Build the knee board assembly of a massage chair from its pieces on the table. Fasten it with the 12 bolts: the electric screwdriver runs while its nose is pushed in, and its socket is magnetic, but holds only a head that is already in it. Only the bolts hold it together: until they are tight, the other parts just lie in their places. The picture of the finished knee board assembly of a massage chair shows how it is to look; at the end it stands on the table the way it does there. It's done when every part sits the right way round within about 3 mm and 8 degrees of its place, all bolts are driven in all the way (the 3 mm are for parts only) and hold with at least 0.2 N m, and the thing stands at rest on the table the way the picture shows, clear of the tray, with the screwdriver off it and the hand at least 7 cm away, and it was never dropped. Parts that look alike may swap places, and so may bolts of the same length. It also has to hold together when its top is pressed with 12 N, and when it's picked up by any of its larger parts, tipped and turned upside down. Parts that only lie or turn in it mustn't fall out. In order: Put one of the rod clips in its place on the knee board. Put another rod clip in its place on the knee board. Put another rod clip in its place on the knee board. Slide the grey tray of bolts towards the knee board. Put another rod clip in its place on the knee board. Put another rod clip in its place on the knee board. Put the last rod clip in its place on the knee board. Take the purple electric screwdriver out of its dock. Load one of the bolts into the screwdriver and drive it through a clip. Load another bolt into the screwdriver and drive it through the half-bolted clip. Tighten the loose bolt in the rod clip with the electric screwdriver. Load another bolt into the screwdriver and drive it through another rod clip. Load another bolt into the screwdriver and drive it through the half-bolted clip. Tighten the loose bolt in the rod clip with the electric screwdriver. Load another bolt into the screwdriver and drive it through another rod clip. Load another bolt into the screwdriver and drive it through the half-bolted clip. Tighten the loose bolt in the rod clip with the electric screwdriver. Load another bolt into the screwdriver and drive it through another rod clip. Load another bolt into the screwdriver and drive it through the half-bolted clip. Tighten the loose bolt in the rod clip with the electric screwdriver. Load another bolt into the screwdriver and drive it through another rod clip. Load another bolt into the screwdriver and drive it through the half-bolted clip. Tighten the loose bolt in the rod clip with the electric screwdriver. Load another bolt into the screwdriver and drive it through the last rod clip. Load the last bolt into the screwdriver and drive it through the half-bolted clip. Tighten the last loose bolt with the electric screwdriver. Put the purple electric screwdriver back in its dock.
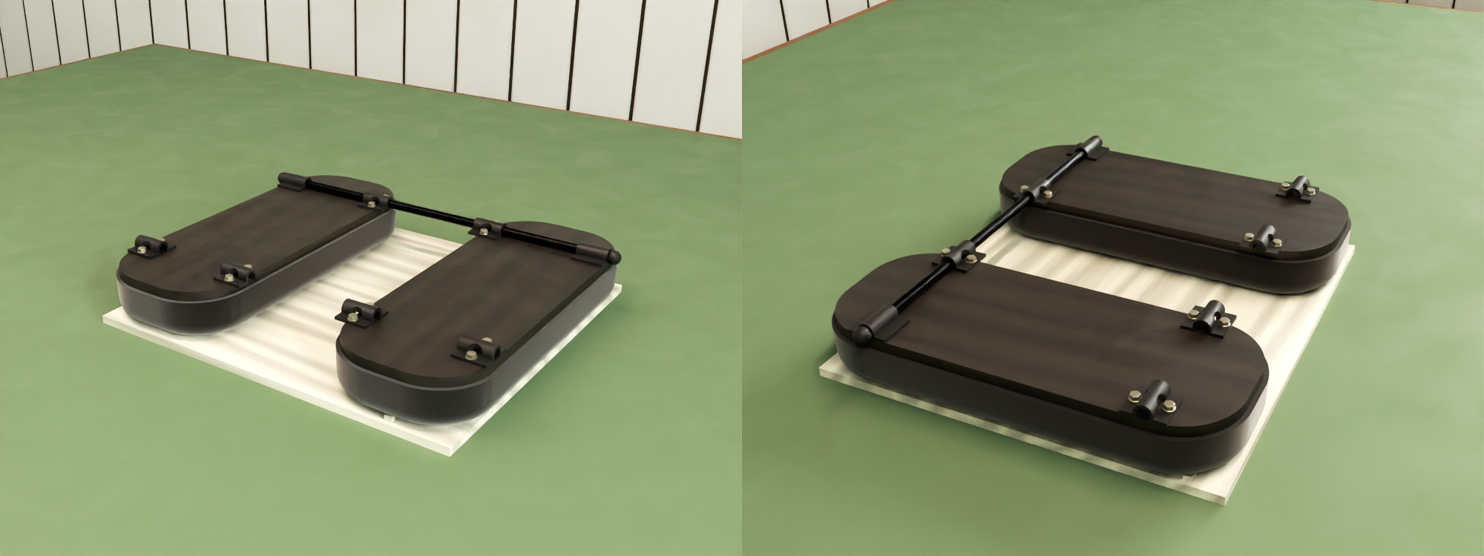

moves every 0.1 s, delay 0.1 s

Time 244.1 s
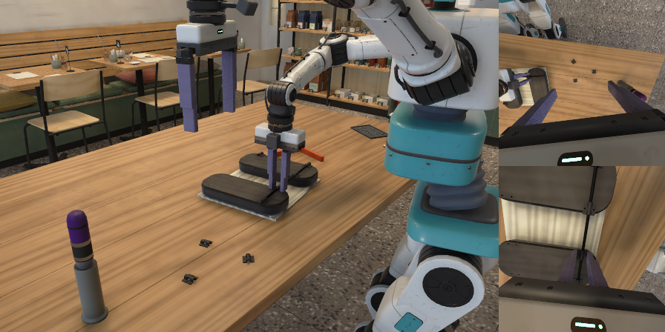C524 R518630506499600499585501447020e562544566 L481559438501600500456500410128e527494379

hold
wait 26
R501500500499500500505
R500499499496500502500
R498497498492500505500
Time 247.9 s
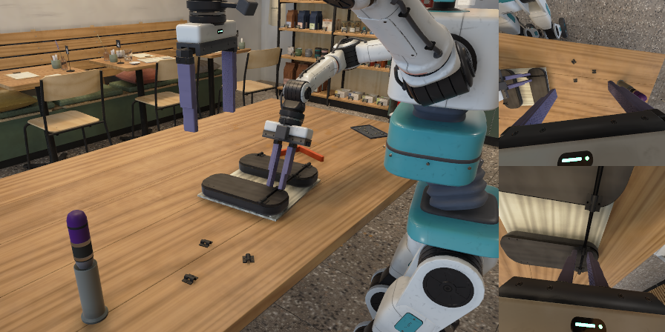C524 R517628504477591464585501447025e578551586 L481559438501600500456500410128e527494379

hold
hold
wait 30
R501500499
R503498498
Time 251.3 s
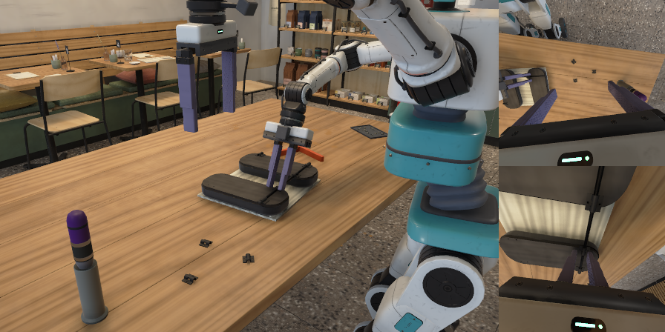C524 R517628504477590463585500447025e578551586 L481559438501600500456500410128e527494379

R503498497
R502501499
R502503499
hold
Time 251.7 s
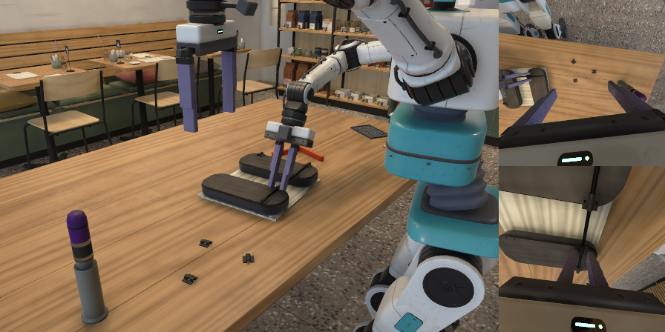C524 R518628503477590464585501447025e578551586 L481559438501600500456500410128e527494379

hold
hold
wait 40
R500499500
R500497500
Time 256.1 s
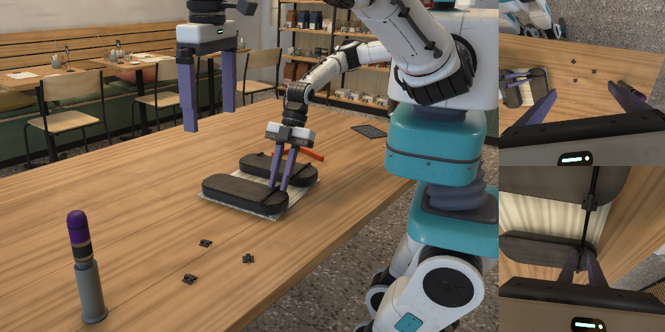C524 R518628503477590464585501447025e578551586 L481559438501600500456500410128e527494379

R499496500
R499497500
hold
hold
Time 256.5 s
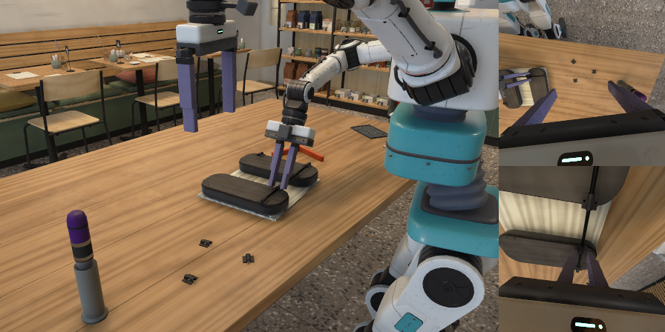C524 R518627503477590464585500447025e578551586 L481559438501600500456500410128e527494379

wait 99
R501498500500500500540
R501491501500500500540
R503483505500499500540
R510476515500499500540
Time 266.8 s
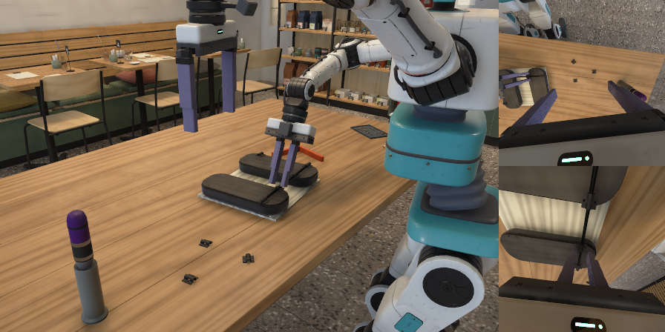C524 R519623504477590464585501447031e579549587 L481559438501600500456500410128e527494379

R517472525500498500540
R523474533500496500540e531482526
R526479538500494500540
R528484540500493499536
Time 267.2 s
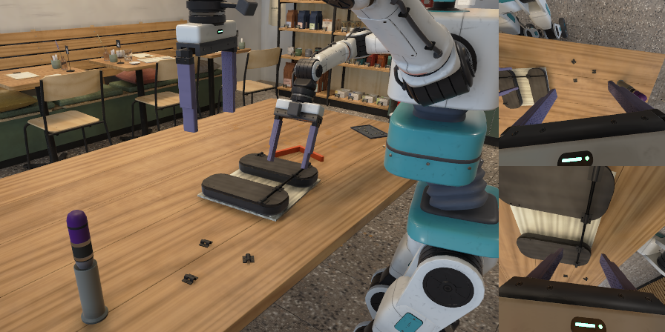C524 R528612518478590463588501452112e592542598 L481559438501600500456500410128e527494379

R529488541500493499500
R529490542500492499500
R529491543500492499500e545491515
R529492543500492500500 Le500499500
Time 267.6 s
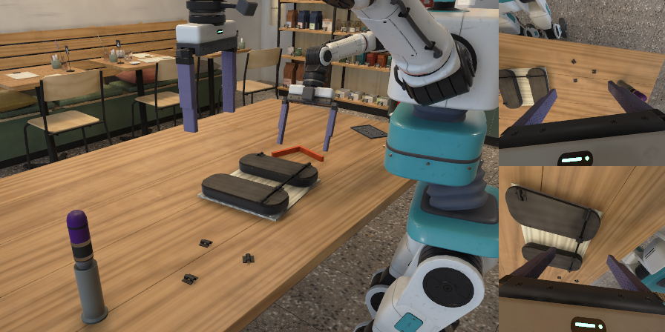C524 R540607536483590460592501462128e612538607 L481559438501600500456500410128e528494379

R530493542500492500500
R531495543500492499500
R532498544500493499500
R531497543500493499500
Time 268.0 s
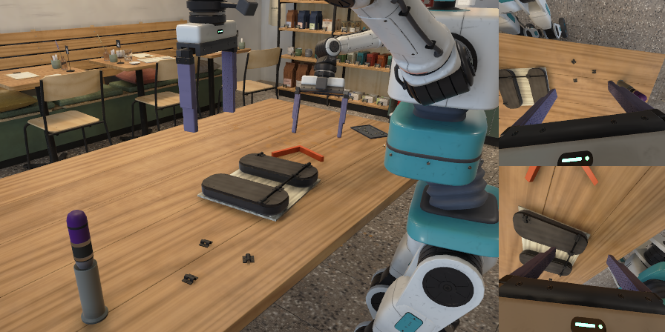C524 R553605555487590458596501473128e632536609 L481559438501600500456500410128e527494379

R531497543501492499500
R530498542502492499500
R530500542503492499500
R530501542504492499500
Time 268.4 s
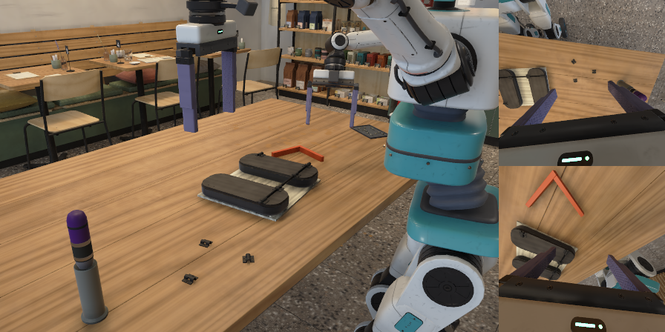C524 R567604574493591459599501484128e646535608 L481559438501600500456500410128e527494379

R530500542506493499500
R530500542507493499500
R530501543507492499500
R530502544506492499500
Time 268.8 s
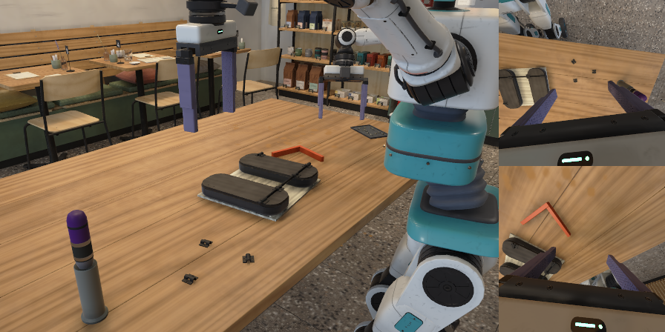C524 R580604592497594467600501496128e656534605 L481559438501600500456500410128e527494379

R530503544507493499500
R530504542507493499500
R530505540507492500500
R529505540506492500500
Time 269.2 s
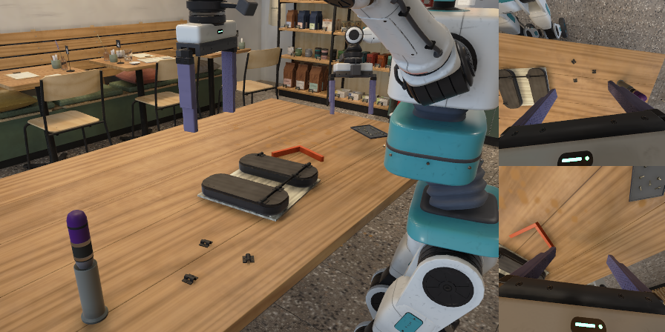C524 R593606611501597476600501508128e663533602 L481559438501600500456500410128e527494379

R529505540506493500500
R530506542507493500500
R530508543507492501500
R529510543507492501500e508502495
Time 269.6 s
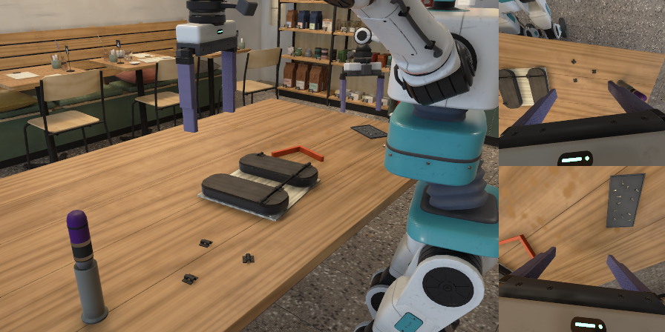C524 R606609629502599485598501519128e667532600 L481559438501600500456500410128e527494379

R529513543507493501500
R529514542507493501500
R529516540506493501500
R526520536506494502500
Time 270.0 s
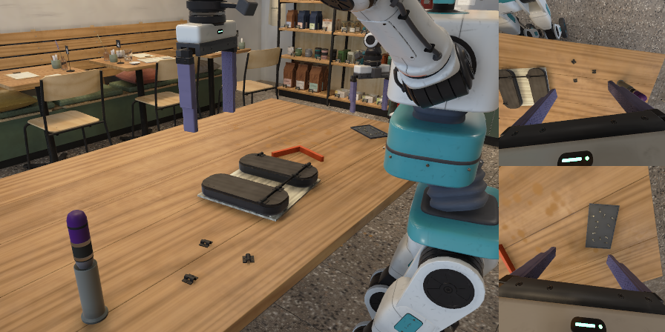C524 R619615647502600494595500530128e669533599 L481559438501600500456500410128e528494379

R522523531505496502500
R517524523504498501500
R511523515503499500500
R505519508
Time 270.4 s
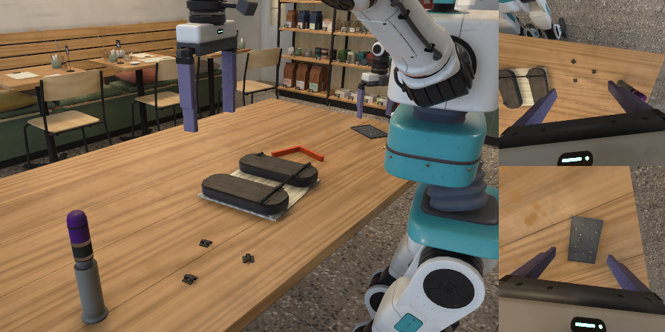C524 R627625658500600499594500534128e667534600 L481559438501600500456500410128e528494379

R501514503
R499508500
hold
hold
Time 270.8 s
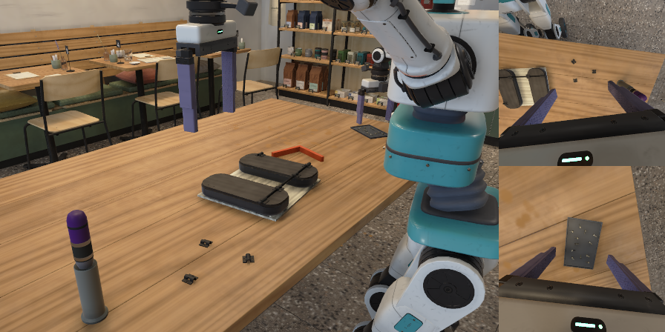C524 R627629659500600500594500534128e666534601 L481559438501600500456500410128e528494379

hold
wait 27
R499503501500500500486
R498510504
R497517506
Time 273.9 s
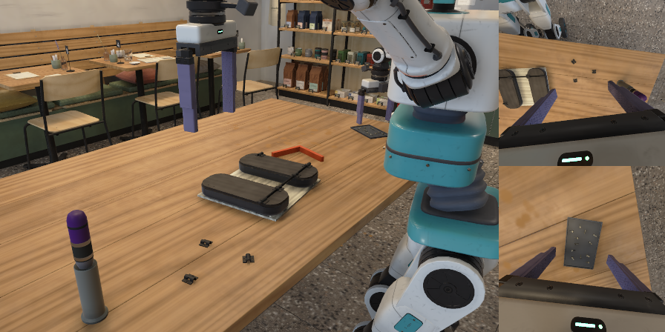C524 R627630659500600500594500534128e664535601 L481559438501600500456500410128e528494379

R496521507
R497521506
R499518504
R500512502
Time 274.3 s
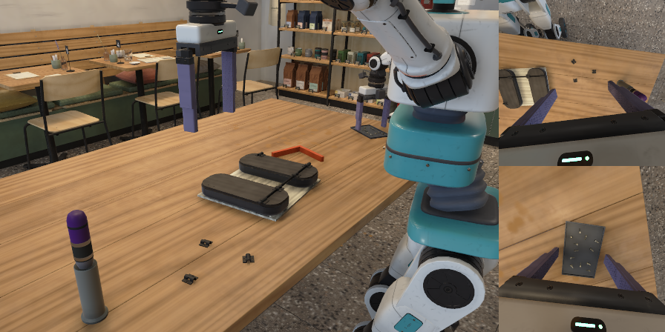C524 R625638661500600499594500534114e658538604 L481559438501600500456500410128e528494379

hold
R500501500
hold
R500500500500500500471
